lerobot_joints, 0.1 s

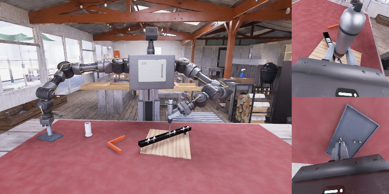R joints 65 88 -105 74 -51 9 160, 269 -737 16, -1 0 -100, 99 17 -1, 5. L joints 51 40 -57 109 -55 12 -128, 460 60 182, -8 -88 -47, -100 9 0, 35. Torso joints 740. Base. Camera 1359 -188 527, -96 11 -24, 11 99 0
{"right_j1.pos": 65.0, "right_j2.pos": 88.2, "right_j3.pos": -104.7, "right_j4.pos": 74.3, "right_j5.pos": -51.4, "right_j6.pos": 9.2, "right_j7.pos": 159.7, "right_grip.pos": 4, "left_j1.pos": 50.8, "left_j2.pos": 39.7, "left_j3.pos": -56.7, "left_j4.pos": 108.5, "left_j5.pos": -55.1, "left_j6.pos": 12.0, "left_j7.pos": -128.0, "left_grip.pos": 32, "t1.pos": 739.8, "forward.pos": 0.0, "left.pos": 0.0, "turn_left.pos": 0.0}

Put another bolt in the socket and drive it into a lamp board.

{"right_j1.pos": 65.0, "right_j2.pos": 88.3, "right_j3.pos": -104.6, "right_j4.pos": 74.3, "right_j5.pos": -51.6, "right_j6.pos": 9.2, "right_j7.pos": 159.6, "right_grip.pos": 1, "left_j1.pos": 50.8, "left_j2.pos": 39.8, "left_j3.pos": -56.6, "left_j4.pos": 108.6, "left_j5.pos": -55.1, "left_j6.pos": 12.1, "left_j7.pos": -128.0, "left_grip.pos": 0, "t1.pos": 739.9, "forward.pos": 0.1, "left.pos": 0.1, "turn_left.pos": 0.0}
